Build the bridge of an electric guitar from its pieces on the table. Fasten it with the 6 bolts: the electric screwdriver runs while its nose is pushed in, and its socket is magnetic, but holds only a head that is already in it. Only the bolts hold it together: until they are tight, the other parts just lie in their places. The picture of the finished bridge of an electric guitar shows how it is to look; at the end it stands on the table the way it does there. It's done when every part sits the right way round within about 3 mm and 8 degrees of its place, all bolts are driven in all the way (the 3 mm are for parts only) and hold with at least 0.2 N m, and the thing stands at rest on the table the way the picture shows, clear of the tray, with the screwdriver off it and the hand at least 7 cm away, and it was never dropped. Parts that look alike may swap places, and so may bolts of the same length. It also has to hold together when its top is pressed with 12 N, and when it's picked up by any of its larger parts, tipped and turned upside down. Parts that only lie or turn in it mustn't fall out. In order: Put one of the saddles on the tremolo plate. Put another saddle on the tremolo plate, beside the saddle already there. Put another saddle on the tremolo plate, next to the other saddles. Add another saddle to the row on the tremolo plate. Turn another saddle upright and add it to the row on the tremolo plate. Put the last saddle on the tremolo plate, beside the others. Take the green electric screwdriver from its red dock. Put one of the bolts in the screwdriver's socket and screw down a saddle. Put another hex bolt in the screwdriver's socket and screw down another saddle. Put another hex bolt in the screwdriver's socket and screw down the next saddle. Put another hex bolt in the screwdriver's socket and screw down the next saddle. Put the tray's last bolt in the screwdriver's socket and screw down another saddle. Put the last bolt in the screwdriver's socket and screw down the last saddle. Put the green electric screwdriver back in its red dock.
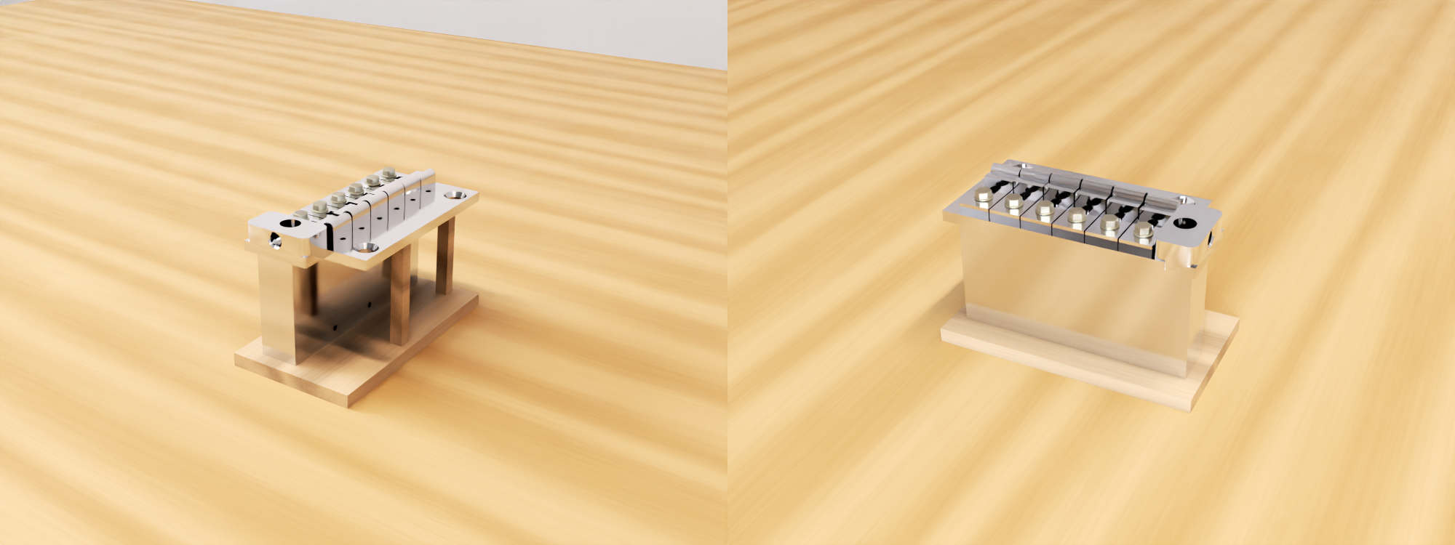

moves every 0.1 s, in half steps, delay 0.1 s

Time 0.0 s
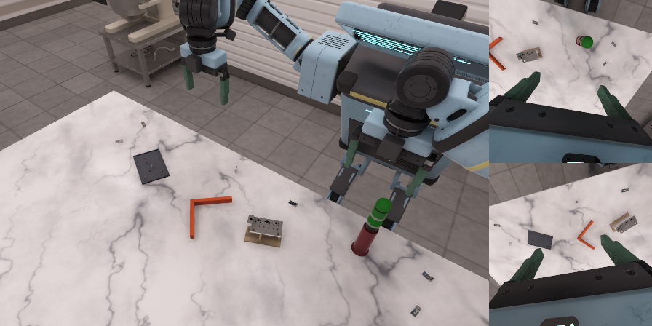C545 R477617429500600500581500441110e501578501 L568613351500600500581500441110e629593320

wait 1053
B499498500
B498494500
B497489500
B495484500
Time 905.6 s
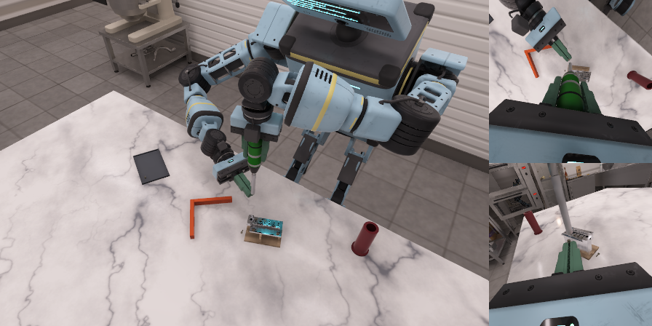C545 R509677391555520419417500444002e457654509 L509636389500600501595500470035e583597373

hold
hold
hold
hold
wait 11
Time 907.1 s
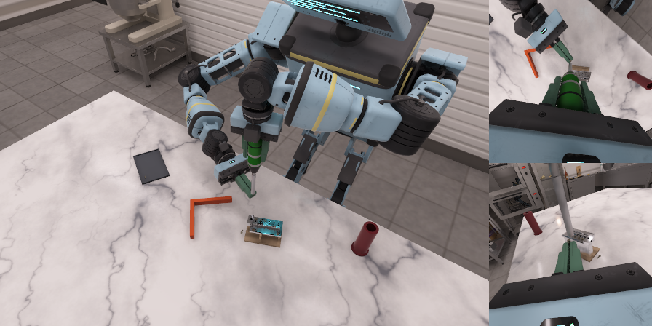C545 R509677391555520419417499444002e456653508 L509636389500600501595500470035e583597373

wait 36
R499500498
R498498494
R500496490
R500494490
R498496494
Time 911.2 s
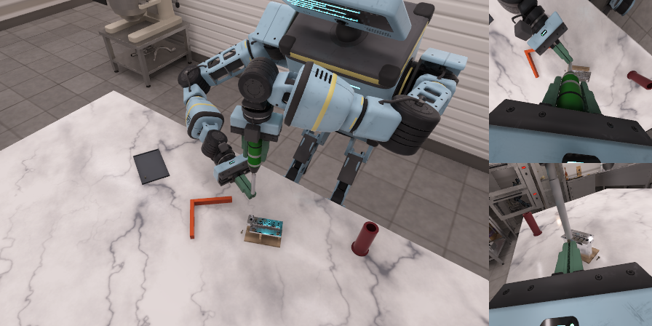C545 R509676389555520419417499444002e456653507 L509636389500600501595500470035e583597373

hold
hold
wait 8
R500498500
R500496500
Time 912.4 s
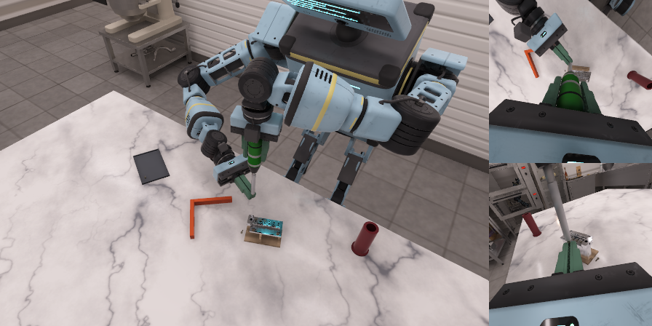C545 R509676389555520419417499444002e456653506 L509636389500600501595500470035e583597373

R501496502
hold
R500496500
L500498500500494500500
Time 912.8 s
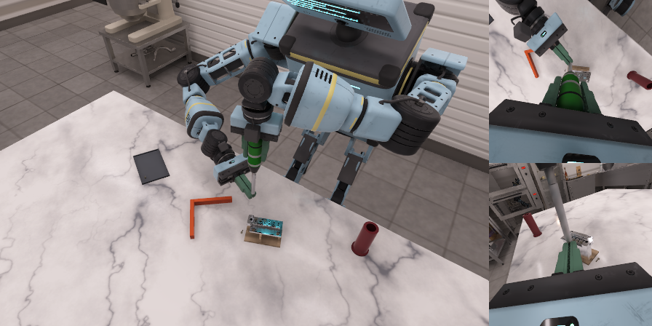C545 R509675389555520419417499444002e456652506 L509636389500600501595500470035e583597373

L500498500500472500500
L500498500500450500500
L500498500498440501500
R500498500 L500500500500438500500
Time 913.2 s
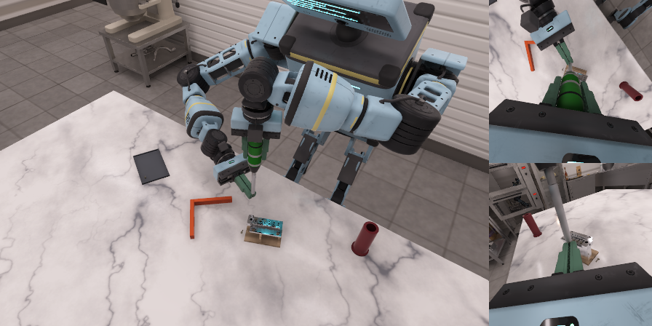C545 R509675389555520419417499444002e456652506 L509636389500600501600501495035e583596373

L499500498499438498500
L499498498499440498500
L500500500498440501500
L500500500498438501500
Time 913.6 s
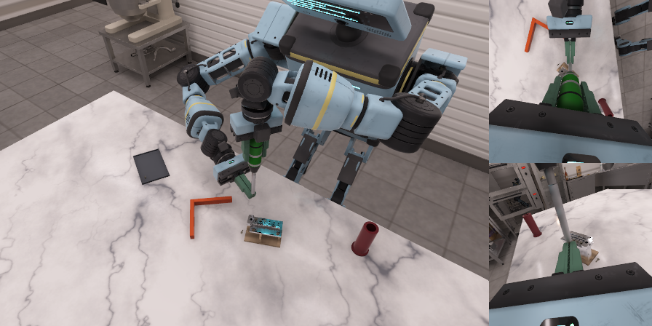C545 R509675389555520419417499444001e456652506 L509636389499600501592500540035e583595373

L500500500499438498500
L500500500499446498500
L500498500500468500500
hold
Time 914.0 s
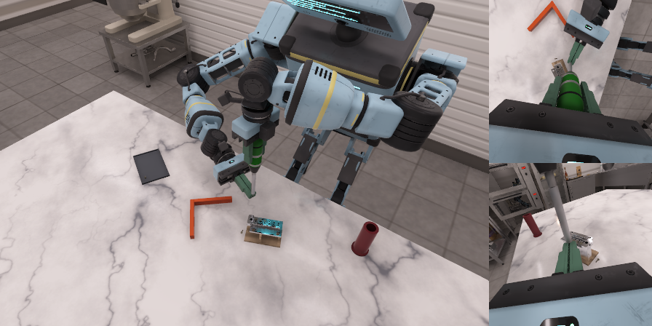C545 R509675389555520419417499444001e456652506 L509636389499600501568500573035e584594373

hold
L500498500499500498500
hold
hold
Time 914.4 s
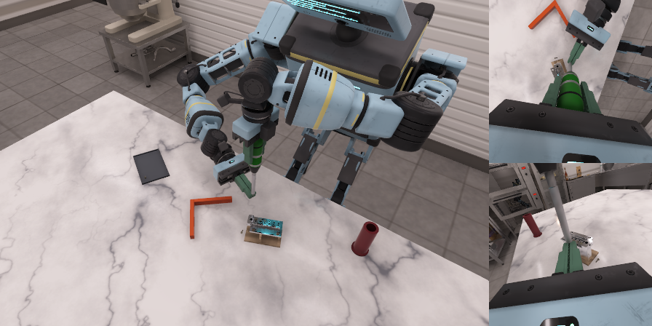C545 R509675389555520419417499444001e456652506 L509636389499600501566500575035e584594373

hold
hold
hold
hold
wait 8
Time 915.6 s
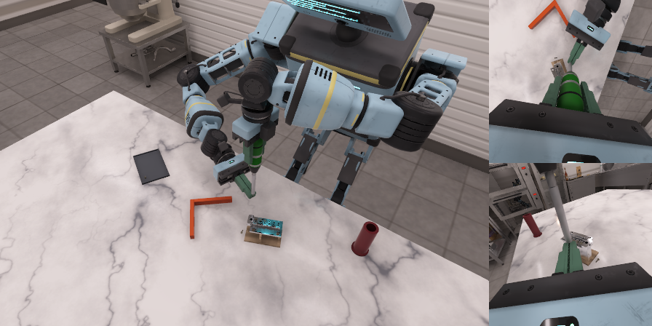C545 R509675389555520419417499444001e456652506 L509636389499600501566500575035e584594373

hold
R498500501500500500514
R500500500500500500508
R500500500
hold
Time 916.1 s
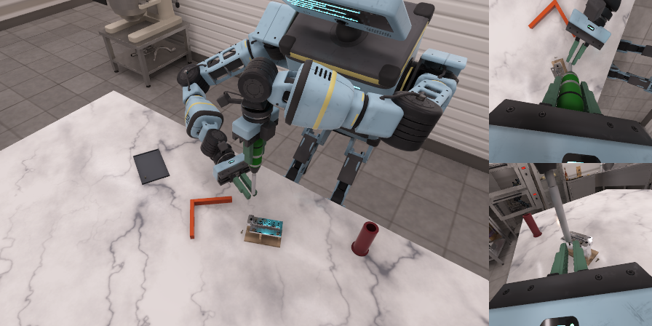C545 R509675389555520419417499444011e456652506 L509636389500600500566500575035e584594373

hold
hold
hold
hold
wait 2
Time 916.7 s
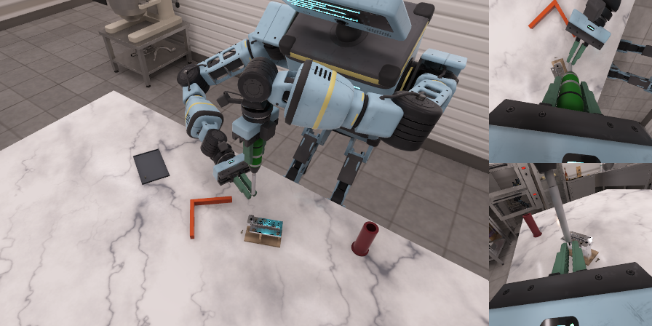C545 R509675389555520419417499444008e456652506 L509636389500600500566500575035e583594373

hold
hold
hold
hold
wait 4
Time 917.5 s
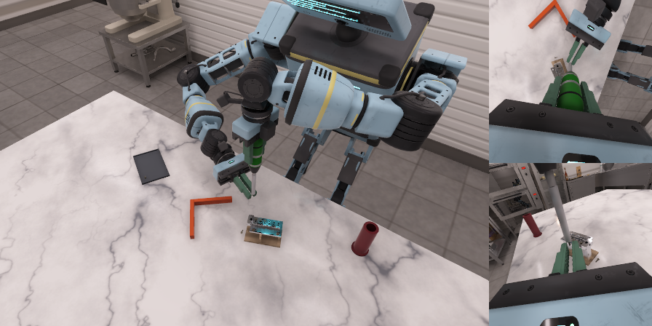C545 R509675389555520419417499444008e456652506 L509636389500600500566500575035e583594373

hold
hold
hold
hold
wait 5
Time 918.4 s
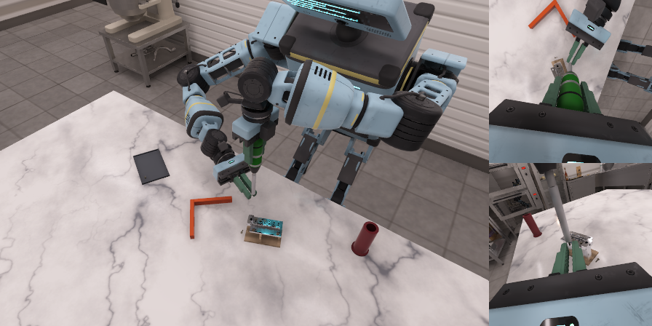C545 R509675389555520419417499444008e456652506 L509636389500600500566500575035e583594373

hold
hold
hold
hold
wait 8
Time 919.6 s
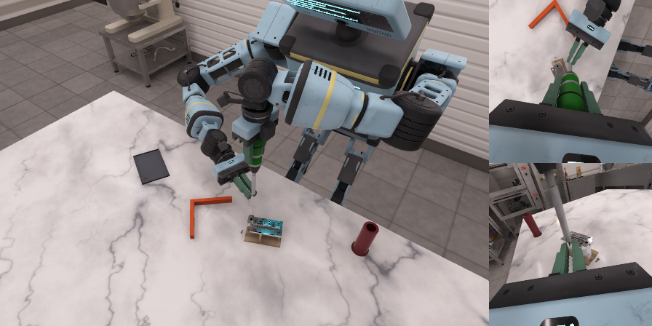C545 R509675389555520419417499444008e456652506 L509636389500600500566500575035e583594373

hold
hold
hold
hold
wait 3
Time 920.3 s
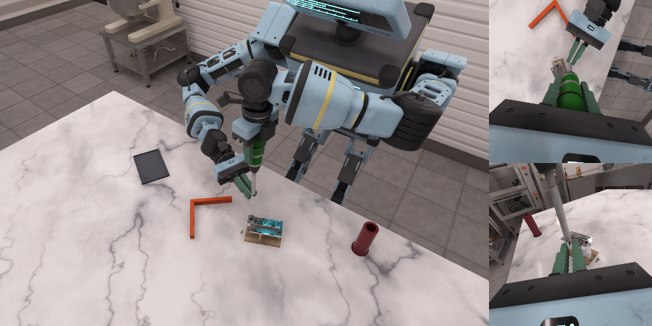C545 R509675389555520419417499444008e456652506 L509636389500600500566500575035e583594373

hold
hold
hold
hold
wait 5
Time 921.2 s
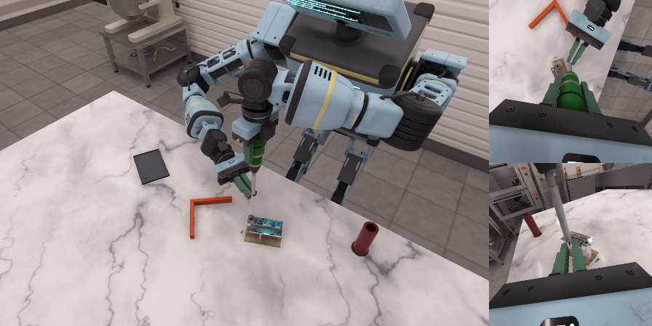C545 R509675389555520419417499444008e456652506 L509636389500600500566500575035e583594373

hold
hold
hold
hold
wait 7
